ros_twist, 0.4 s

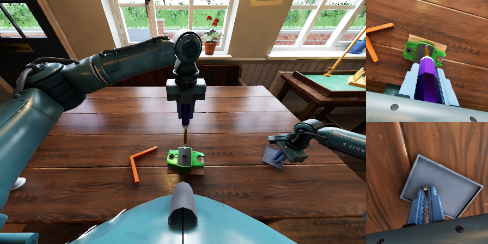R 408 -441 15, 0 0 -100, 100 6 0, 7. L 442 -10 261, 0 -1 -100, 2 -100 1, 28. Base. Head 0 43. Camera 112 0 534, 73 0 -68, 0 -100 0

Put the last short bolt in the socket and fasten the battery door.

right_twist: {linear: {x: 0.000, y: 0.001, z: 0.000}, angular: {x: 0.00, y: 0.00, z: 0.00}}
right_gripper: {position: 0.000}
left_twist: {linear: {x: 0.000, y: 0.000, z: 0.000}, angular: {x: 0.00, y: 0.00, z: 0.00}}
left_gripper: {position: 0.001}
cmd_vel: {linear: {x: 0.000, y: 0.000}, angular: {z: 0.000}}
head: {pan: 0.00, tilt: 0.00}
